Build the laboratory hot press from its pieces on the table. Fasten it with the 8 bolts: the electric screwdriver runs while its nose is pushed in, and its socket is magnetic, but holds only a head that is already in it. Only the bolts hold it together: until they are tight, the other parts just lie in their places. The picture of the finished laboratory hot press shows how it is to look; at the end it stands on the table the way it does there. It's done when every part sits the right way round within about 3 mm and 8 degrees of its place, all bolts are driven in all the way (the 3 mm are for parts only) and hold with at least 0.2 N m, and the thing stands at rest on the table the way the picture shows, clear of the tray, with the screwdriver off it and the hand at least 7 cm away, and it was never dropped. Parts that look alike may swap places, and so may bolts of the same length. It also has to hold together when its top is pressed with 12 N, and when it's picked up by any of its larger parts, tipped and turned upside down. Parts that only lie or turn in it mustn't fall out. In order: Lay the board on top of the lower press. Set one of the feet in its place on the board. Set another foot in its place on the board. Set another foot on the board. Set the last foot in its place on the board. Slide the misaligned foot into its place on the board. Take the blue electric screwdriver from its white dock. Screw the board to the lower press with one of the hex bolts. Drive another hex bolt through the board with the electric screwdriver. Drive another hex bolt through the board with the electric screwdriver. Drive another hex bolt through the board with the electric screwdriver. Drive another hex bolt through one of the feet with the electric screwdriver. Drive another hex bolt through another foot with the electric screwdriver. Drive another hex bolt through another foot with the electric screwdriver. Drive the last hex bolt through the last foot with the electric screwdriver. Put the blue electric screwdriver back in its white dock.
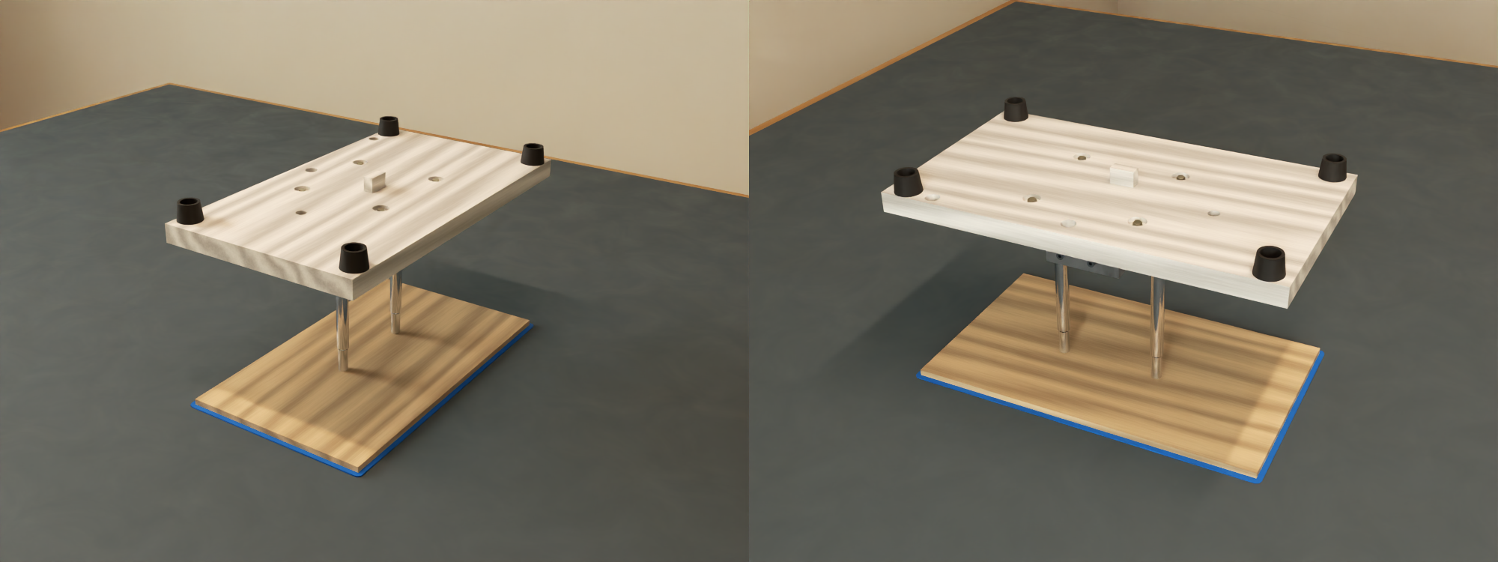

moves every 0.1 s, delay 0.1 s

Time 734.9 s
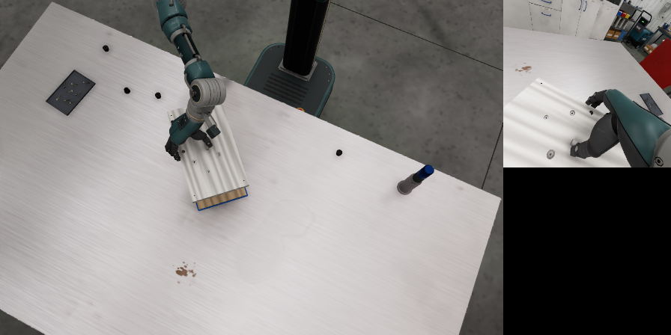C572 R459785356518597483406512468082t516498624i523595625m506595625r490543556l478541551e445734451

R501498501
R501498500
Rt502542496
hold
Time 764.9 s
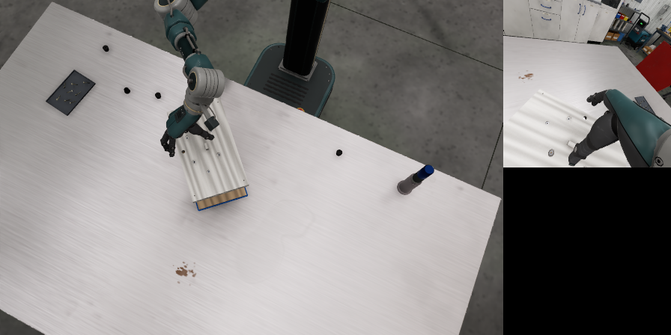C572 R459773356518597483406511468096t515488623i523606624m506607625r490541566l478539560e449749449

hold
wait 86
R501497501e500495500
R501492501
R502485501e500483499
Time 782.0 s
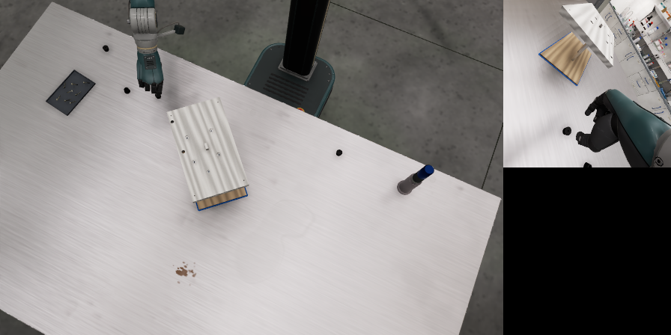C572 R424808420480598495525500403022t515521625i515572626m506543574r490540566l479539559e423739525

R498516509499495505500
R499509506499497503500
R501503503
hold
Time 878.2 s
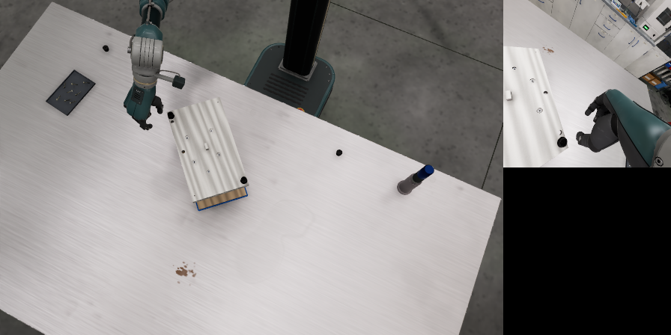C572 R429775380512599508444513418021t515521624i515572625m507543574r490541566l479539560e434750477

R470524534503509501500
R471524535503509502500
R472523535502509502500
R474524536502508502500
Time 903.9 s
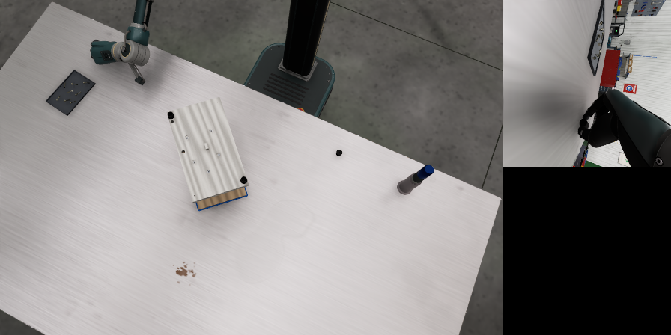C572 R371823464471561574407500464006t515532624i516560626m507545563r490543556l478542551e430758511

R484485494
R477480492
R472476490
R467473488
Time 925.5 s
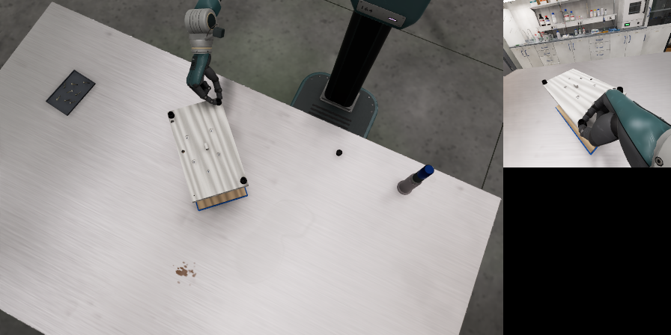C572 R474783396551572452434497425000t516538623i517553624m507545563r490543556l478542551e496761515

Rt499492502i498510502m500499503r500499502l500499502
Rt500488502i499513502m500499506r500499505l500499504
Rt499487501r500497507l501497505
Rt500493500i500505500m499500506r500498507l501498506
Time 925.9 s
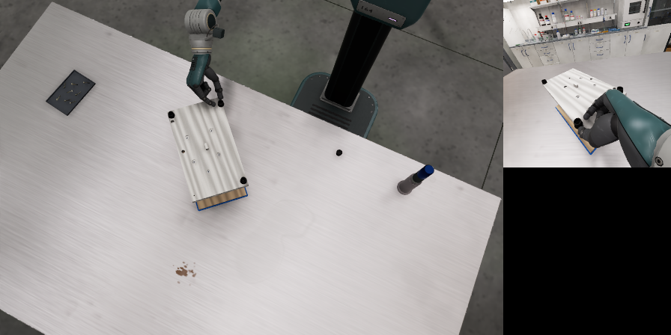C572 R475784396551572452434497425012t515527625i515565626m507544568r490542560l479541554e496761515

Rt500499500m499500506l500499504
Rr500500503l500500503
Rt500502500l500500502
hold
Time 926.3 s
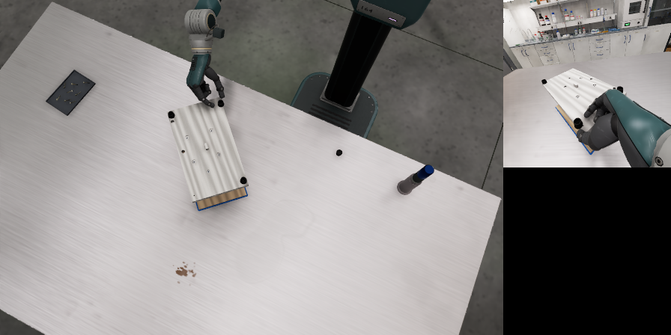C572 R475784396551572452434497425014t515526624i515567626m506543574r490540566l479539559e496761515

Rm500500501
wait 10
R501498500t500498500i500502500
R500494502t500495500i500505500
R498488503
R497484504
R497481505
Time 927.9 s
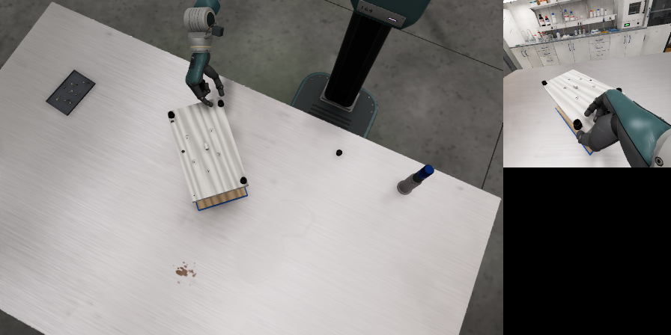C572 R474781397551572452434497425021t515522624i515572626m506543574r490540566l479539559e495759515

R497483505
R498487503
R499493501
hold
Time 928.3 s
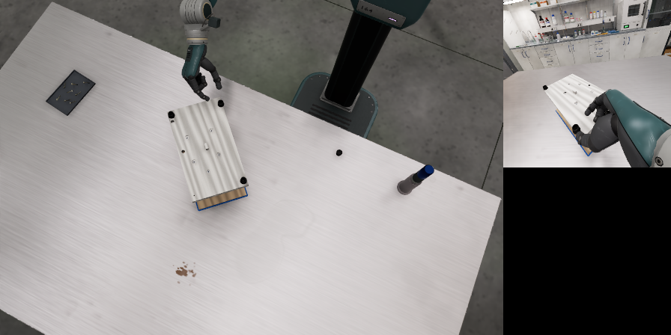C572 R472774399551572452434497425021t515521624i515572626m506543574r490540566l479539559e494758516

hold
hold
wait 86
R505496499501499500500
R510490496502497501500
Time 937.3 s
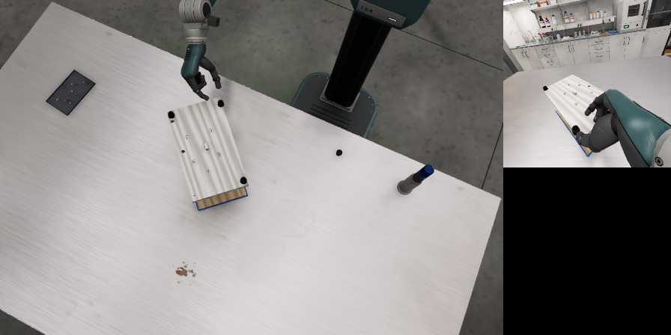C572 R472774398551572453434497425021t515521624i515572626m506543574r490540566l479539559e494757515

R519488491503494503500
R528490485504491504500
R537494481504488505500
R544499479504486506500e477473483
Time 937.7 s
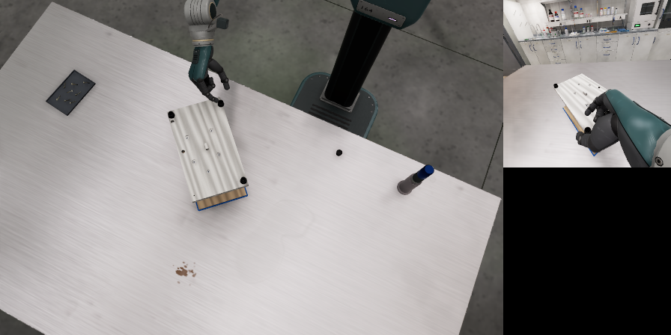C572 R483770393552577463444498417021t515521624i515572626m506543574r490540566l479539559e487750511

R547503478503485506500
R546506480502485506500e481482475
R545510481502485507500e491510471
R547516481501485507500
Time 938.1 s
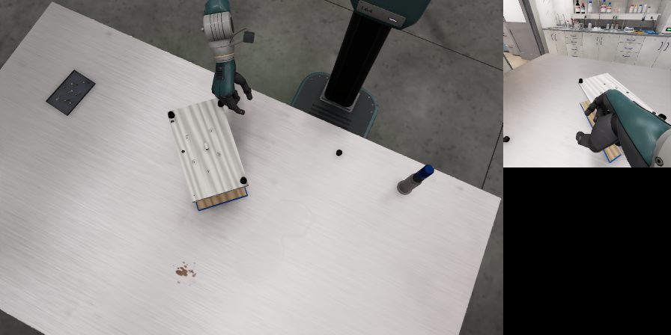C572 R501774385551583478463498407021t515521624i515572626m506543574r490540566l479539559e479745501

R548520480500485508500
R546525481500484508500
R546526483499484509500
R546526485499484510500
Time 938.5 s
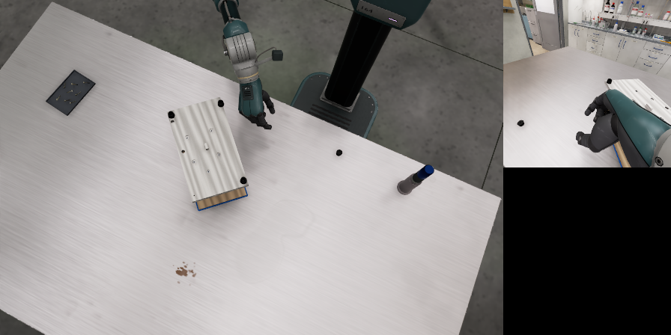C572 R519784378545589489486495401021t515521624i515572626m506543574r490540566l479539559e482760486

R547524487498483511500
R548523487497482511500
R549524488497481512500
R549524489496480514500
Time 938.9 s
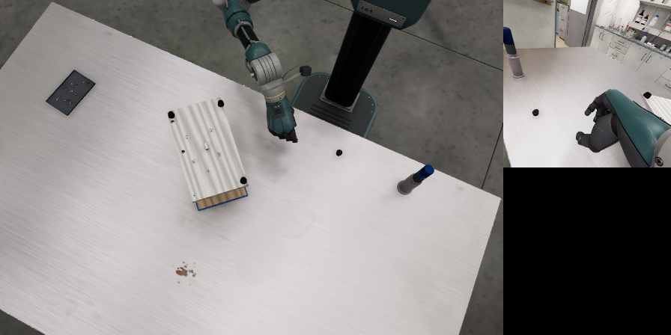C572 R538794372532595497513492401021t515521624i515572626m506543574r490540566l479539559e488771472

R550523491495478516500
R551523493494477518500
R550522494493477519500
R547523496492476519500
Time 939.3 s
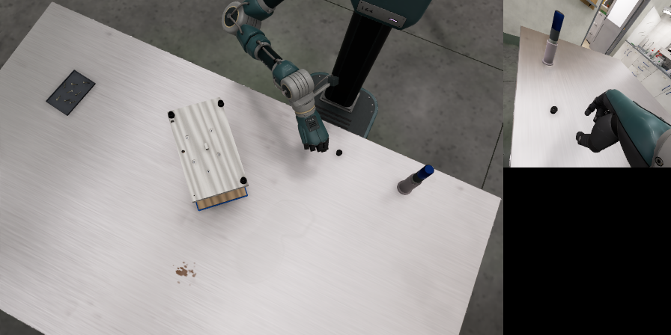C572 R558805369508600496546492411021t515521624i515572626m506543574r490540566l479539560e496778457

R541521498492477519500
R533519501492481517500
R524515502493485513500
R516511503495489510500
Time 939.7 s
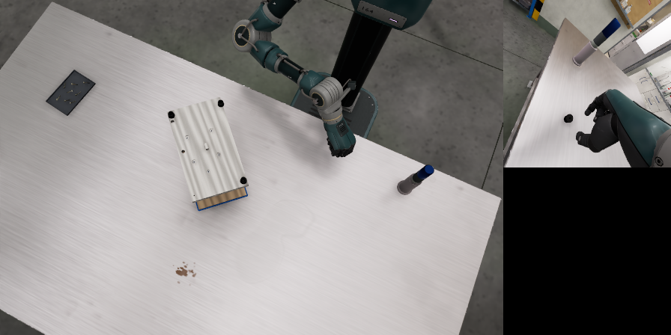C572 R571813368487598484570498429021t515521624i515572626m506543574r490540566l479539560e503782449

R510507502497493506500
R505503501499497503500
hold
hold
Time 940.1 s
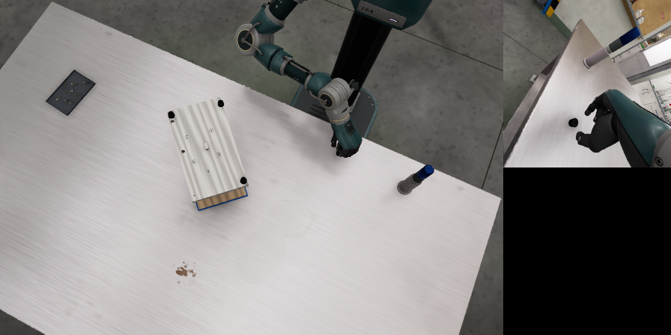C572 R573814368482597481575501433021t515521624i515572626m506543574r490540566l479539559e504782447

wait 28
R501500500499500501500
R502501501496500503500
R503503502493500506500
R504504503490500509500
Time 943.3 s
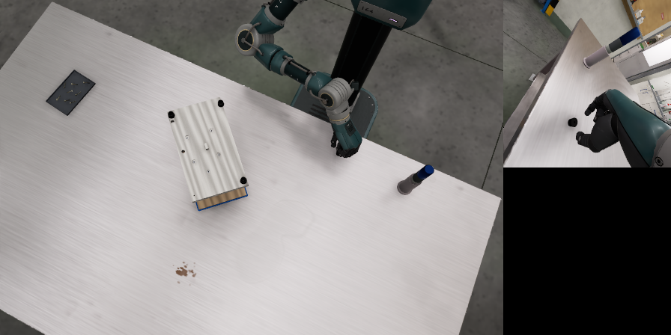C572 R573815368480595478574500433021t515521624i515572626m506543574r490540566l479539559e505783448

R504506504487500512500
R504507504484500514500
R504508504482500515500
R504507503483500515500
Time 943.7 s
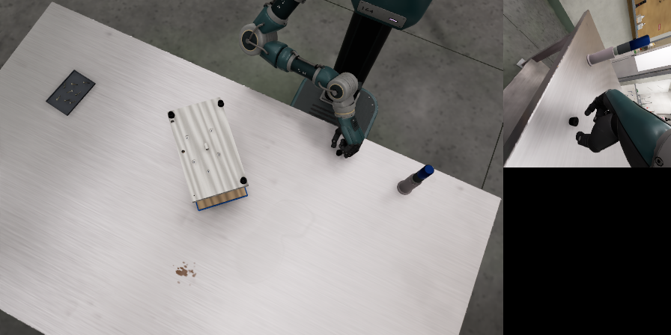C572 R574817368464584460574500433021t515521624i515572626m506543574r490540566l479539559e509787454

R504506503486500513500
R504505502489500510500
R503506502491499508500
R502509501494499505500
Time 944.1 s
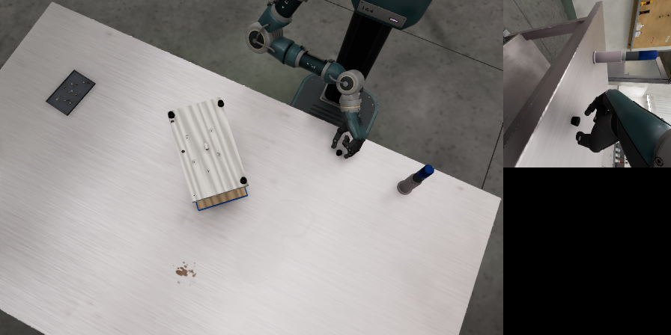C572 R574819369451568446574500433021t515521624i515572626m506543574r490540566l479539559e513791458

R501511501
R501510500
R501508500t500505500i500495500
Rt500506500i500494500
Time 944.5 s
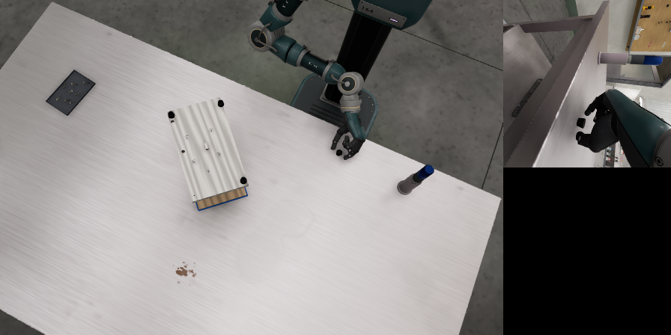C572 R574823369450565443575500434021t515521624i515572626m506543574r490540566l479539560e514791460

R501501501i500494500
Rt500505500i500493500
Rt500504500i500493500
Rt500504500i500492499
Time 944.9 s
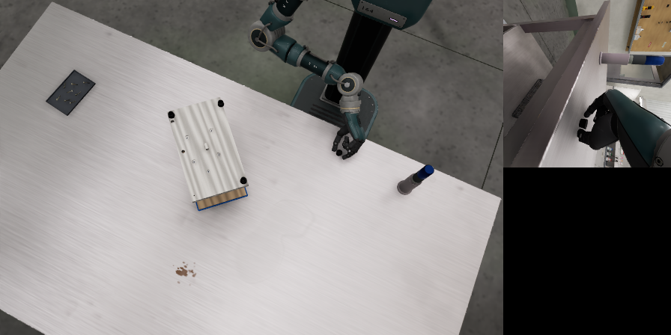C572 R575823369450565443575500434012t515528624i515566626m506543574r490540566l479539559e514792460

Rt500504500i501492499
Rt500504500i501492500
Rt501502499i501497499
Rt501506498i501493497m500500498r500500499l500500499
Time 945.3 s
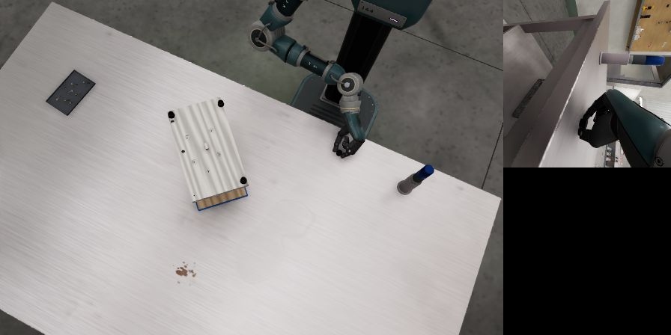C572 R575823369450565443575500434007t515530625i515560627m506543574r490540566l479539560e514792460

Rt501509497i501491496m500500497r500500497l500500497
hold
Rt501509498m500500497r500500497
Rm500500497r500500497l501501498
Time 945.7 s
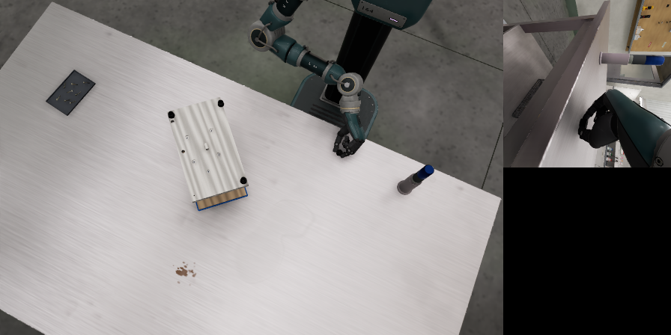C572 R574823369450565443575500434006t515531624i516560625m506544572r490540563l479539557e514792460

Rm500500497l501501498
Ri502491497m500500497r500500497l500500498
Rm500500497r500500497l500500498
Rm500500497l500500498
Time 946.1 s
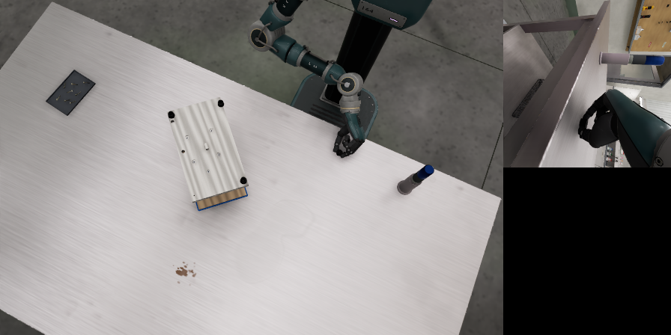C572 R574823369450565443575500434006t515531624i516560625m506544568r490540560l479540555e514792460

Rm500500497r500501497l500501498
Rm500500497l500501498
Rm500500497
Rm500501498r499501499l500501499
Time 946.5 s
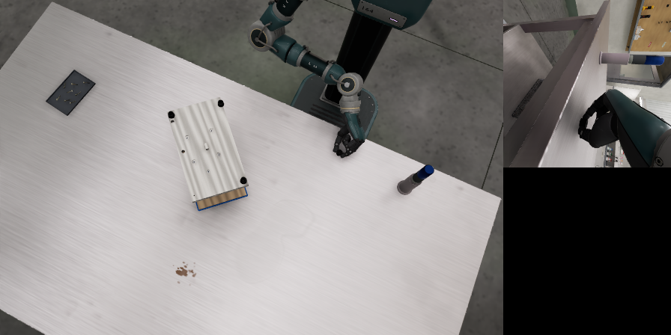C572 R574823369450565443575500434006t515531624i516560625m506544564r490541557l479541552e514792460

Rm500501498
Rr500502499
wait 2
R501498500501501500500
R500493500504500497500
R500489499508500493500
